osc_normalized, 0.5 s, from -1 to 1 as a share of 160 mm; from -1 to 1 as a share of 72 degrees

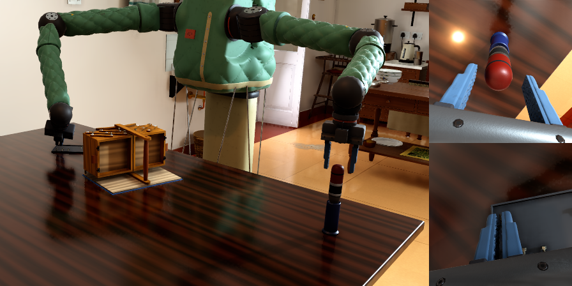R 696 -277 27, -37 -57 -74, -71 68 -17, 6. L 651 925 202, 0 0 -100, -26 97 0, 59. Camera 1955 1449 631, -78 -57 -27, -60 80 5

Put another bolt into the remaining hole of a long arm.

[0.145, 0.429, 0.420, 0.153, -0.166, 0.000, 0.99, 0.000, 0.001, -0.001, 0.000, 0.000, 0.000, -0.08]
